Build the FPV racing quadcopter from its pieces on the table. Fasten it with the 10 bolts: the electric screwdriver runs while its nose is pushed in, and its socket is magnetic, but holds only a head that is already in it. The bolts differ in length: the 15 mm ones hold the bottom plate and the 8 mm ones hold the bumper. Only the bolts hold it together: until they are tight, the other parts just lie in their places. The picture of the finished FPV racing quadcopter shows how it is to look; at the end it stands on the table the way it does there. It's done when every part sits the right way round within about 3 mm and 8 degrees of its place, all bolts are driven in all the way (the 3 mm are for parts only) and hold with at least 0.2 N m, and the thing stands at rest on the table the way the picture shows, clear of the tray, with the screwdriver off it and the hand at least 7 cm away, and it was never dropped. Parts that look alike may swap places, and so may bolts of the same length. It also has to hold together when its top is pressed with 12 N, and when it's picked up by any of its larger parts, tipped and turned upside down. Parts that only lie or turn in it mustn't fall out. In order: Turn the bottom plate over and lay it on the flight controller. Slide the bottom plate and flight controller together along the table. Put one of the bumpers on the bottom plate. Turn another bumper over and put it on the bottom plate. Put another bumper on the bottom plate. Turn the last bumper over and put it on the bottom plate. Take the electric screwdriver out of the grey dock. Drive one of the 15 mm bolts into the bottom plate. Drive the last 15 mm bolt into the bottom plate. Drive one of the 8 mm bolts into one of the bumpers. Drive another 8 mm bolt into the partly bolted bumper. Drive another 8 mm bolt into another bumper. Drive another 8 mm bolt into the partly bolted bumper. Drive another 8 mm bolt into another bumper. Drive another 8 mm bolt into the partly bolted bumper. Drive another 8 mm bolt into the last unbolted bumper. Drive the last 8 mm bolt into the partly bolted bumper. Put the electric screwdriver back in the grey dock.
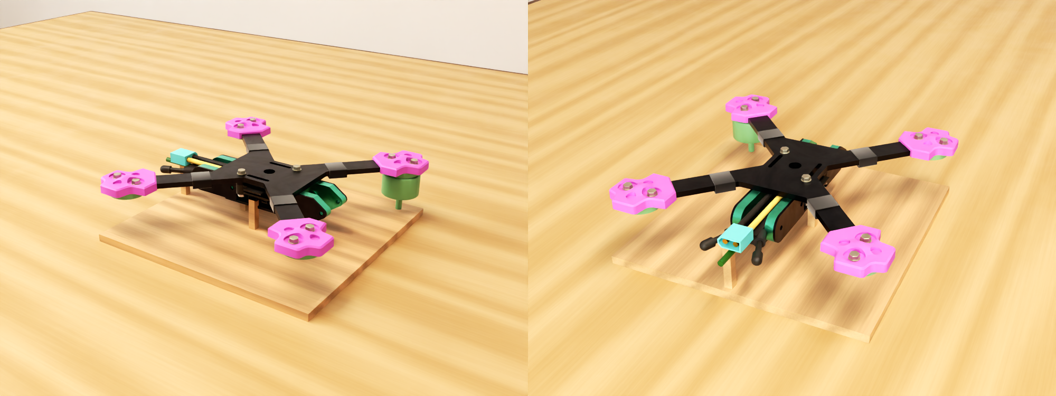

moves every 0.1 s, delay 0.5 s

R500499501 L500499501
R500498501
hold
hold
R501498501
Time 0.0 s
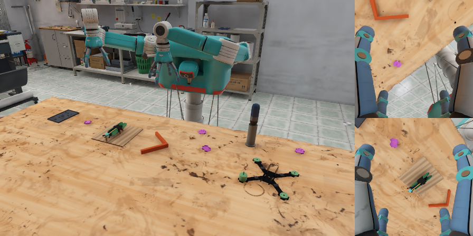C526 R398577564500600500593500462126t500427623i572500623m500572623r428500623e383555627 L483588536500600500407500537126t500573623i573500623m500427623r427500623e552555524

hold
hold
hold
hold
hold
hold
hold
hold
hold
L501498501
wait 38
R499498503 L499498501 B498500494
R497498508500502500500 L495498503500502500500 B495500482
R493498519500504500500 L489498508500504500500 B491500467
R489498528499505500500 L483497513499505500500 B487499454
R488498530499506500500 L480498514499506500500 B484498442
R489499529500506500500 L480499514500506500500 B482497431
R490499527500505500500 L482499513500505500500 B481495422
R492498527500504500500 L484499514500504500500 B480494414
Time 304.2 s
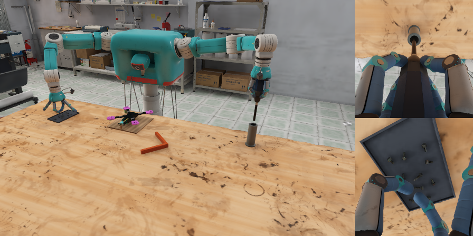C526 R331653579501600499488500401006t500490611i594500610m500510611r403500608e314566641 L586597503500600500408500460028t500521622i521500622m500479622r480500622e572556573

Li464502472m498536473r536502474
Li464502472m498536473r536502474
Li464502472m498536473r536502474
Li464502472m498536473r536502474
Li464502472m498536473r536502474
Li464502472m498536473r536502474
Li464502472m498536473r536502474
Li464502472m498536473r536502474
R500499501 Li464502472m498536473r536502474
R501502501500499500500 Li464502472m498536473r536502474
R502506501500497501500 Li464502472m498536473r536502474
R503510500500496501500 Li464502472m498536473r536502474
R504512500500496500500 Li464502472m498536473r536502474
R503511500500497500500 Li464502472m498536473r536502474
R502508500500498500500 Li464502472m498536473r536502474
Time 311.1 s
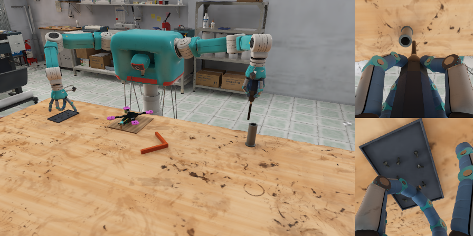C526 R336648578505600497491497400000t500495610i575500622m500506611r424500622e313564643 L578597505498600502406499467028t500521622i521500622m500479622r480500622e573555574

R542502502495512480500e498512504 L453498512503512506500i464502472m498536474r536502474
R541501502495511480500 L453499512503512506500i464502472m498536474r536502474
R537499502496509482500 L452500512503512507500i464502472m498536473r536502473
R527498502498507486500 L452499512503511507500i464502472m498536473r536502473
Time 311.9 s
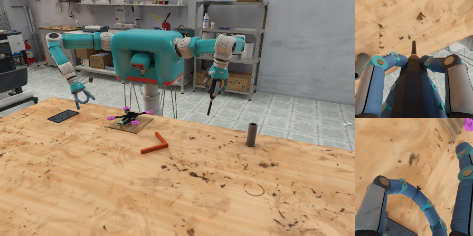C526 R372640579548582470453495412000t500495610i575500622m500505611r424500622e310568651 L537598514486598516401486501028t500521622i521500622m500479622r480500622e571557572

L453501511502511508500i464502472m498536474r536502474e482508485
L453501511501511508500i464502472m498536474r536502474
L453500511501511508500i464502472m498536474r536502474
L452500511501511508500i464502472m498536474r536502474
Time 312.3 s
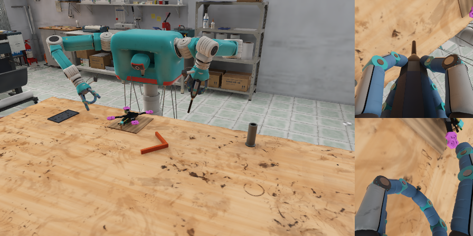C526 R380640579557574464447500415000t500495610i575500622m500505611r424500622e310571652 L516599519480595523405475517028t500521622i521500622m500479622r480500622e567561566

R500498501 L452500511501511508500i464502472m498536474r536502474
L452500512501510509500i464502472m498536474r536502474
Rt500508494 L453500513501510509500i464502472m498536474r536502474
L453501513500510509500i464502472m498536474r536502474
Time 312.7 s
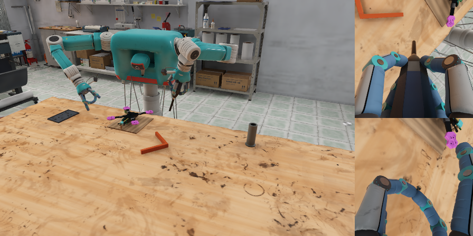C526 R380640579557574464447500415000t500495610i575500622m500505611r424500622e310571652 L495601524473592529412464532028t500521622i521500622m500479622r480500622e559565559

L453502512500510509500i464502472m498536474r536502474
L453502512500510509500i464502472m498536474r536502474
L452501513500510509500i464502472m498536474r536502474
L451501513500510510500i464502472m498536474r536502474
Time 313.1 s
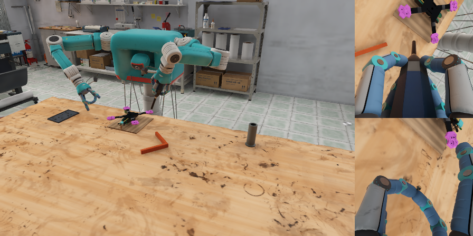C526 R380640579557574464447500415000t500495610i575500622m500505611r424500622e310571652 L474602528468588536423454545028t500521622i521500622m500479622r480500622e547571552

L450502513499509510500i464502472m498536474r536502474
L451502514499509510500i464502472m498536474r536502474
L452502514499509510500i464502472m498536474r536502474
L453502513499509511500i464502472m498536474r536502474
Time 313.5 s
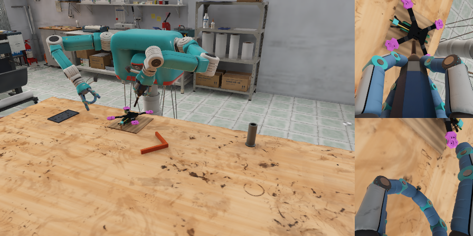C526 R380640579557574464447500415000t500495610i575500622m500506611r424500622e310571652 L451604534462582542440443556028t500521622i521500622m500479622r480500622e530577547

L454503513499509511500i464502472m498536474r536502474
L453502513499508510500i464502472m498536474r536502474
L456502515499508510500i464502472m498536474r536502474
L465504518499506508500i464502472m498536474r536502474
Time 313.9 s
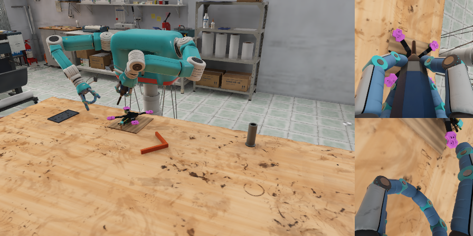C526 R380640579557574464447500415000t500495610i575500622m500506611r424500622e310571652 L432606539458577547455437563028t500521622i521500622m500479622r480500622e517581545

L476506520499504506500i464502472m498536474r536502474
L489507522499502504500i464502472m498536474r536502474
L498507521i464502472m498536474r536502474
L503505516i464502472m498536474r536502474
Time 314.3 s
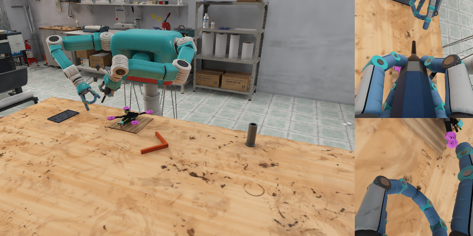C526 R380640579557574464447500415000t500495610i575500622m500506611r424500622e310571652 L408607545452570553476432569028t500521622i521500622m500479622r480500622e496584548

L503502511i464502472m498536474r536502474
L502500506i464502472m498536474r536502474
Li464502472m498536474r536502474
Li464502472m498536474r536502474
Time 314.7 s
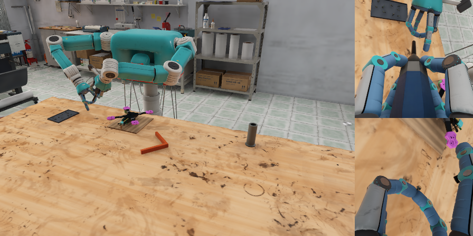C526 R380640579557574464447500415000t500495610i575500622m500506611r424500622e310571652 L399611554450567555486431571028t500521622i521500622m500479622r480500622e493588550

Li464502472m498536474r536502474
Li464502472m498536474r536502474
Li464502472m498536474r536502474
Li464502472m498536474r536502474
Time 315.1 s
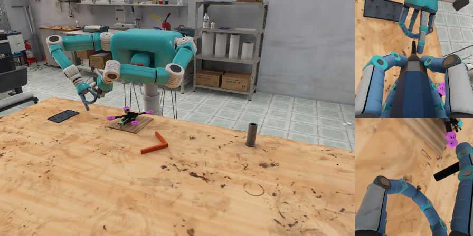C526 R380640579557574464447500415000t500495610i575500622m500506611r424500622e310571652 L400613557450567555486431571028t500521622i521500622m500479622r480500622e494590550

Li464502472m498536474r536502474
Li464502472m498536474r536502474
Li464502472m498536474r536502474
Li464502472m498536474r536502474
Li464502472m498536474r536502474
Li464502472m498536474r536502474
Li464502472m498536474r536502474
Li464502472m498536474r536502474
Li464502472m498536474r536502474
Li464502472m498536474r536502474
Li464502472m498536474r536502474
Li464502472m498536474r536502474
Li464502472m498536474r536502474
Li464502472m498536474r536502474
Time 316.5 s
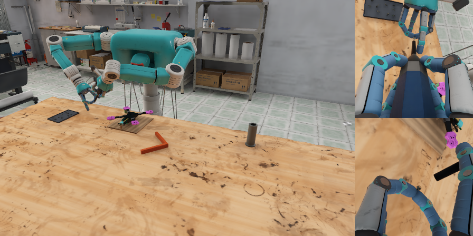C526 R380640579557574464447500415000t500495610i575500622m500506611r424500622e310571652 L400613557450567555486431571028t500521622i521500622m500479622r480500622e494590550

Li464502472m498536474r536502474
Li464502472m498536474r536502474
Li464502472m498536474r536502474
R503497498 Li464502472m498536474r536502474
R506494495 Li464502472m498536474r536502474
R508492494 Li464502472m498536474r536502474
R507492494 Li464502472m498536474r536502474
R505493496 Li464502472m498536474r536502474
R503495498 Li464502472m498536474r536502474
R502496500 Li464502472m498536474r536502474
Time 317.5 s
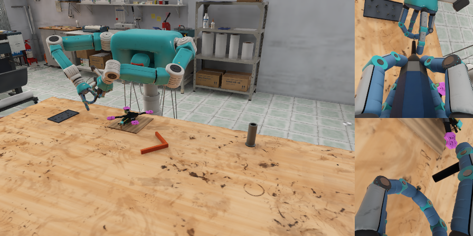C526 R381639578557574464447500415000t500495610i575500622m500506611r424500622e310571651 L400613557450567555486431571028t500521622i521500622m500479622r480500622e494590550

R501497500 Li464502472m498536474r536502474
Li464502472m498536474r536502474
R501498500m500486487 Li464502472m498536474r536502474
Li464502472m498536474r536502474
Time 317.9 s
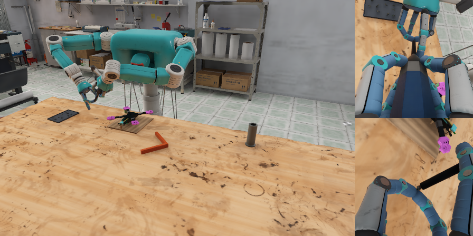C526 R383637576557574464447500415000t500495610i575500622m500506611r424500622e311570648 L400613557450567555486431571028t500521622i521500622m500479622r480500622e494590550

Li464502472m498536474r536502474
Li464502472m498536474r536502474
Li464502472m498536474r536502474
Li464502472m498536474r536502474
Li464502472m498536474r536502474
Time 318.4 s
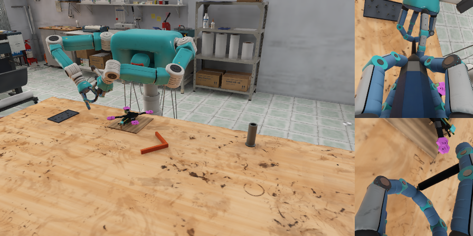C526 R383636575557574464447500415000t500495611i575500622m500506611r424500622e311570648 L400613557450567555486431571028t500521622i521500622m500479622r480500622e494590550

Li464502472m498536474r536502474
Li464502472m498536474r536502474
Li464502472m498536474r536502474
Li464502472m498536474r536502474
Rt500509493m500484485 Li464502472m498536474r536502474
Rt500514487i501500499m500478476r499500500 Li464502472m498536474r536502473
Rt500515486i501500500m500477474 Li464502472m498536474r536502473
Rm500476473 L500499502i464502472m498536474r536502474
Rt500515486r501500500 L499499502501498499500i464502472m498536474r536502474
Ri499500500 L500499502509487489500i464502472m498536474r536502474
L500498502518474478500i464502472m498536474r536502473
L500498502524466472500i464502472m498536474r536502473
L500499502526464471500i464502472m498536474r536502473
L500499502526463470500i464502472m498536474r536502474
L499498502526463470500i464502472m498536474r536502474
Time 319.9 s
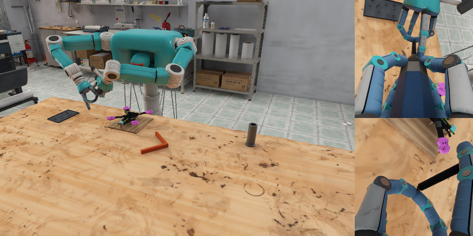C526 R383636576557574464447500415000t500495610i577500622m500506611r424500622e311570648 L400613557450567555482430569028t500521622i521500622m500479622r480500622e494590550

L499498502525464470500i464502472m498536474r536502473
L500498501525465471500i464502472m498536474r536502473
L500498501525465472500i464502472m498536474r536502474
L500498501522468474500i464502472m498536474r536502474
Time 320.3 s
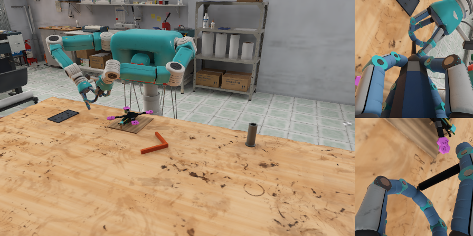C526 R383636576557574464447500415000t500495610i575500622m500506611r425500622e311570648 L400613557450567555425435511028t500521622i521500622m500479622r480500622e495586549

L500498501506491492500i464502472m498536474r536502474
L500499501488516513500i464502472m498536474r536502474
L501499501486518516500i464502472m498536474r536502474
L501498501493508507500i464502472m498536474r536502474
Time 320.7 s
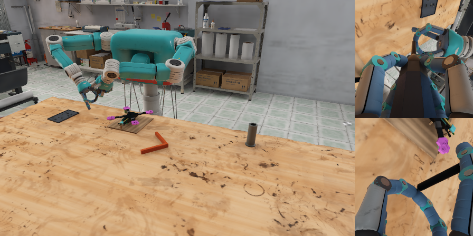C526 R383636576557574464447500415000t500495610i575500622m500506611r425500622e311570648 L400613557451568554416479450028t500521622i521500622m500479622r480500622e496583548

L500498501i464502472m498536474r536502474
L500499501500500500500i464502472m498536474r536503474
L500499501i464502472m498536474r536503474
Li464502472m498536474r536503474
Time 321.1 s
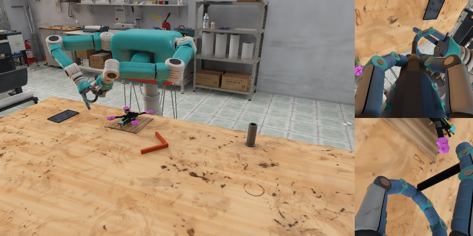C526 R383636575557574464447500415000t500495611i575500622m500506611r425500622e311570648 L400613557451568554415474455028t500521622i521500622m500479622r480500622e496583548

Li464502472m498536474r536503474
Li464502472m498536474r536503474
Li464502472m498536474r536503474
Li464502472m498536474r536503474
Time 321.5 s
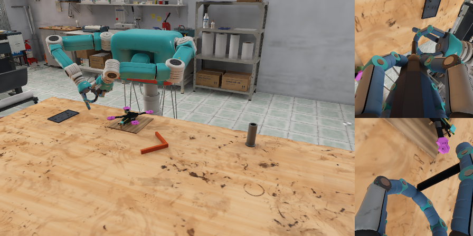C526 R383636575557574464447500415000t500495611i575500622m500506611r425500622e311570648 L400613557451568555414473456028t500521622i521500622m500479622r480500622e496583548

Li464502472m498536474r536503474
Li464502472m498536474r536503474
Rt500511491m500482483 Li464502472m498536474r536503474
Rt500503498m500495497 Li464502472m498536474r536503474
Rt500499500m500501500 Li464502472m498536474r536503474
Rt500497500m500502500 Li464502472m498536474r536503474
R501499501t500496500m500504500 Lt500474483i464502472m498536474r536503474
Rt500496500m500505500 Li464502472m498536474r535503474
Rt500497500m500504500 Li464502472m498536474r535503474
Rt500498500i510500495r490500495 Li464502472m498536474r535503474
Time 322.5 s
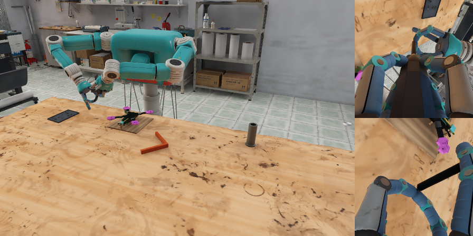C526 R383636575557574464447500415000t500495611i575500622m500506611r425500622e311570648 L400613557451568554414473456028t500521622i521500622m500479622r480500622e495583548

Ri512500494r486500492 Li464502472m498536474r536503474
R500500502t500499500i514500492r485500491 Li464502472m498536474r536503474
R499501503i511500492r489500492 Li464502472m498536474r535503474
R497503504i509500493r492500494 Li464502472m498536474r535503474
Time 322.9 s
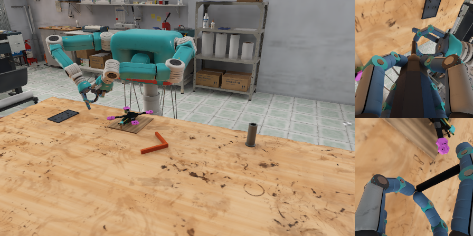C526 R383636575557574464447500415005t500491611i575500622m500510611r425500622e311570648 L399613558451568554414473456028t500521622i521500622m500479622r480500622e495583548

R496504505r494500495 Li464502472m498536474r535503474
R496504505i504500497 Li464502472m498536474r535503474
R497503504i502500498 Li464502472m498536474r535503474
R499501503 Li464502472m498536474r535503474
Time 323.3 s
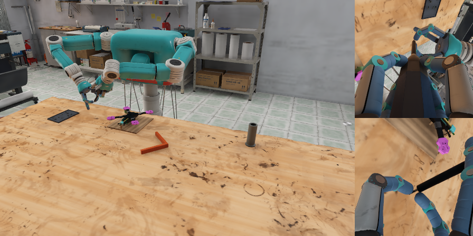C526 R383636576557574464447500415008t500489611i586500616m500511611r413500616e311570648 L400613558451568554414473456028t500521622i521500622m500479622r480500622e495583548

Li464502472m498536474r535503474
Li464502472m498536474r535503474
Ri502500498 Li464502472m498536474r535503474
Ri502500498 Li464502472m498536474r535503474
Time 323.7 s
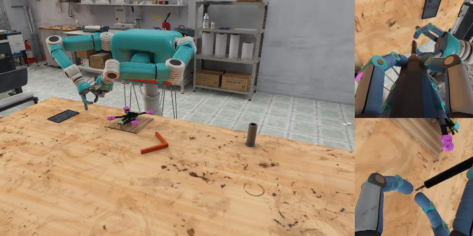C526 R382639577557574464447500415009t500489611i596500609m500511611r404500609e310571650 L399613558451568554414473456028t500521622i521500622m500479622r480500622e495583548

Ri502500498 Li464503472m498536474r535503474
Ri504500496 Li464503472m498536474r535503474
Li464503472m498536474r535503474
Li464503472m498536474r535503474
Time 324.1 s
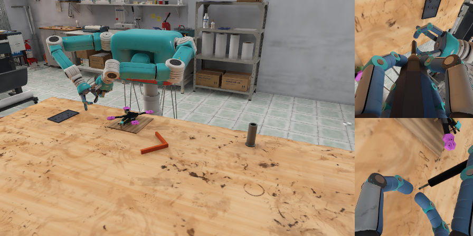C526 R381639578557574464447500415009t500489611i592500612m500511611r404500609e310571650 L400613557450568554414473456028t500521622i521500622m500479622r480500622e495583548

Li464503472m498536474r535503474
Li464503472m498536474r535503474
Li464503472m498536474r535503474
Li464503472m498536474r535503474
Li464503472m498536474r535503474
Li464503472m498536474r535503474
Li464503472m498536474r535503474
Li464503472m498536474r535503474
Li464503472m498536474r535503474
Li464503472m498536474r535503474
Li464503472m498536474r535503474
L500497498i464503472m498536474r535503474
L499495494i464503472m498536474r535503474
R497500502500500501500t500501500m500499500 L501492491497502500500i464503472m498536474r535503474
R491502503502501502500 L505490490493504500500i464503472m498536474r535503474
R481503504505502505500 L513489494488507499500i464503472m498536474r535503474
R468503503508503508500e499488503 L521489500483511498500i464503472m498536474r535503474
R458501502511504512500 L527490506480514497500i464503472m498536474r535503474
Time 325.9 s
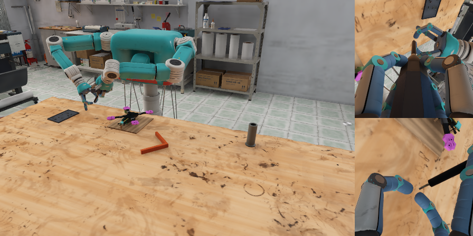C526 R381639578557574464447500415009t500489611i592500612m500511611r404500609e310571650 L399613557451568554414473456028t500521622i521500622m500479622r480500622e495583548

R453499499513505514500 L529492510479516496500i464503472m498536474r535503474e517475495
R451498498513506516500 L529493512479518495500i464503472m498536474r535503474
R451498497513507517500i502500498 L529494512479519494500i464503472m498536474r535503474
R451501497513507517500 L528496513480519493500i464503472m498536474r535503474
